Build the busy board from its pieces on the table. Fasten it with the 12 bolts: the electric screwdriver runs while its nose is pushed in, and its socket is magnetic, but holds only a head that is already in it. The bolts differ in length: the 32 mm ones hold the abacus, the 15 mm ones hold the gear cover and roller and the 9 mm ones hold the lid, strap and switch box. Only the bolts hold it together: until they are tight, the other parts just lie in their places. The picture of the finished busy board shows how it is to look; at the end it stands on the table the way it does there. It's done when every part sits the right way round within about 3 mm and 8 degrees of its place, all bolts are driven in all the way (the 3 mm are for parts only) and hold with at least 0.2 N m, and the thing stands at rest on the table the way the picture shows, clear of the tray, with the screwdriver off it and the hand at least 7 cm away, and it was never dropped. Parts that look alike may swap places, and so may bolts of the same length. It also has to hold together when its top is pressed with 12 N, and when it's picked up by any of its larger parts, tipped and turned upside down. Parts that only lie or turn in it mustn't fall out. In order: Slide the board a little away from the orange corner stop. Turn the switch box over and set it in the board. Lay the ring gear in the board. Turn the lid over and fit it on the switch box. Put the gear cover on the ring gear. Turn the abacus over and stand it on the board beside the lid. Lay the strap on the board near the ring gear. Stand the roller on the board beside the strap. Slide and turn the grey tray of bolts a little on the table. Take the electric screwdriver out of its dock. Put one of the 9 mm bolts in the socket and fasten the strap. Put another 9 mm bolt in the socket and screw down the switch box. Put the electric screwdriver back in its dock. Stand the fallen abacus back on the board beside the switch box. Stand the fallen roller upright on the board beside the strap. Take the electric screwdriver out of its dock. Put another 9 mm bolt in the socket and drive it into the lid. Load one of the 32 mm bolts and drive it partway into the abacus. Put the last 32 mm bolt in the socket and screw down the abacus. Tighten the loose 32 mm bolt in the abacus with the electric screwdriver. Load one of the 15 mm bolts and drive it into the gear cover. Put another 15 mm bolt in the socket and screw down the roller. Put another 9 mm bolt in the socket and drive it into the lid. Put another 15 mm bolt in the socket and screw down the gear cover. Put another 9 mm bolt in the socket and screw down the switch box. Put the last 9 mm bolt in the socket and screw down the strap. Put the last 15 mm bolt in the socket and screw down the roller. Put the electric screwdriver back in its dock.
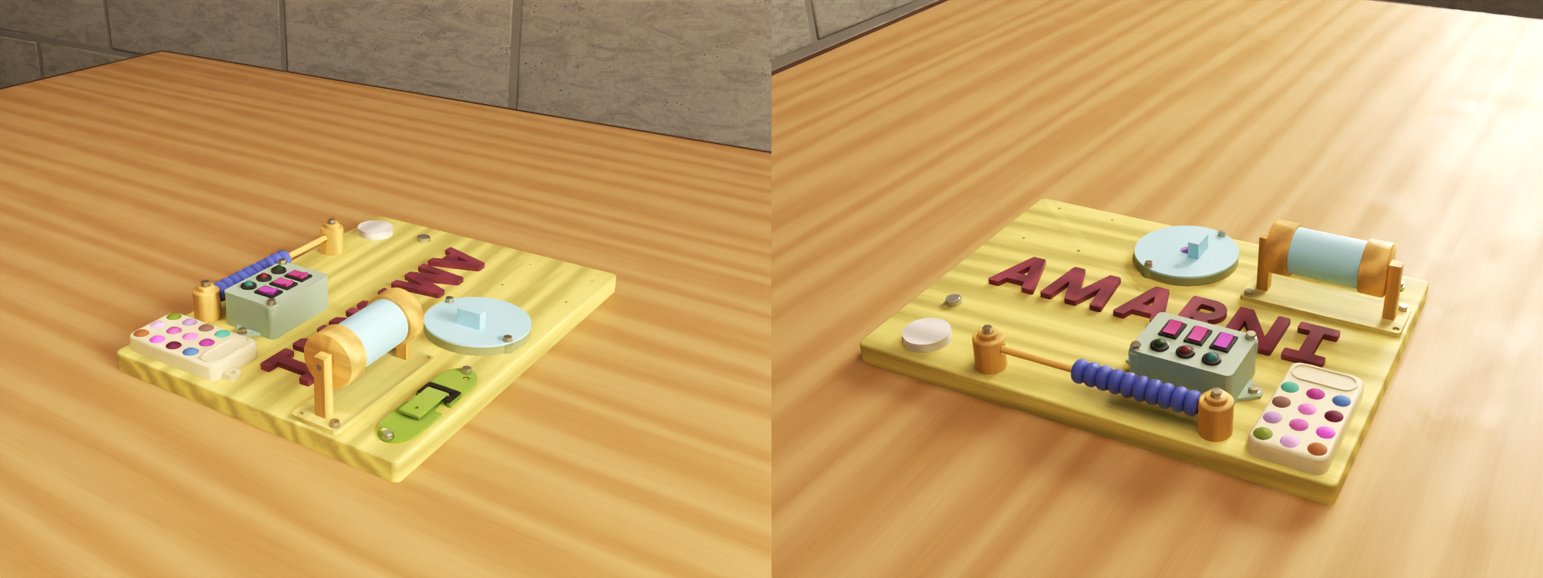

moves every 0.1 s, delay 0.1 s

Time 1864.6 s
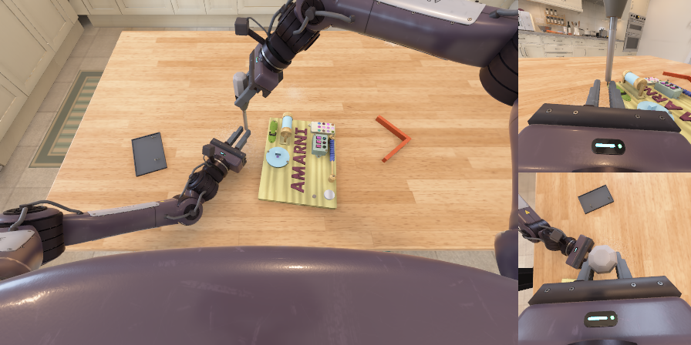C562 R491612363441581500500500600034e585544311 L493644365550500587587501450015e405603273 E500562

hold
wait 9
R500497499
R499495500
R499490499
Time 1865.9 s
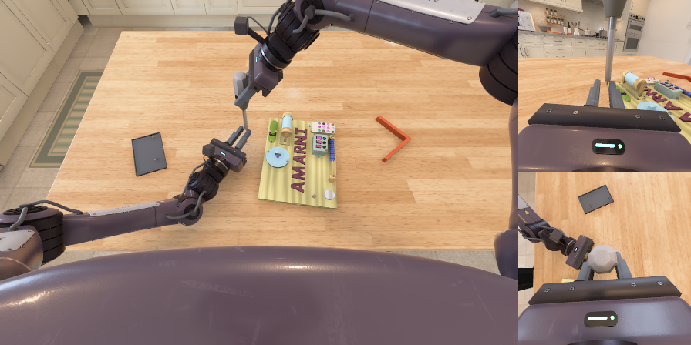C562 R491612363441581500500500600034e585544311 L493644365550500587587501450016e405603273 E500562

R500487499
R500486499
R500489499
R500493499
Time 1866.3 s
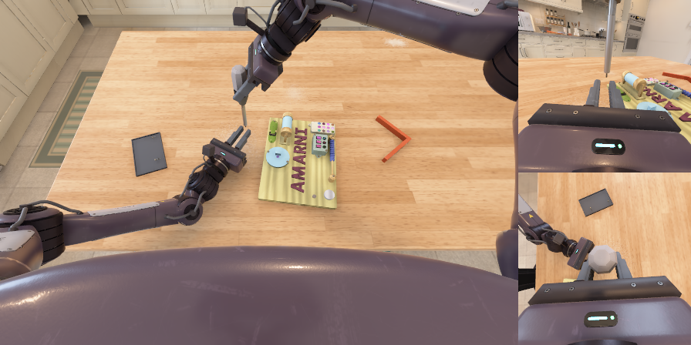C562 R490607363441580500500500600034e585543311 L493644365550500587587501450016e405603273 E500562

hold
R501498498
hold
hold
hold
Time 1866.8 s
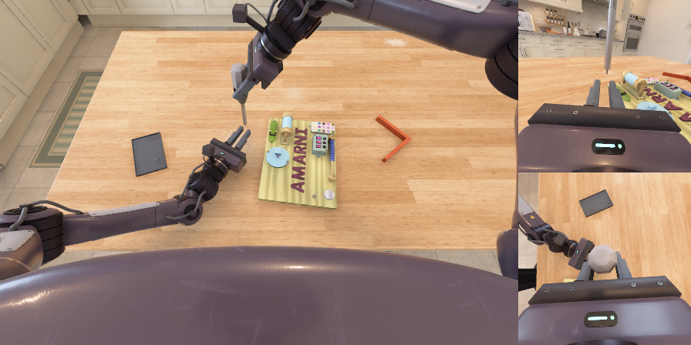C562 R490606363441580500500500600034e585542311 L493644365550500587587501450016e405603273 E500562

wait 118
R505498499
R511499500
R521500501
R531501502499500501500
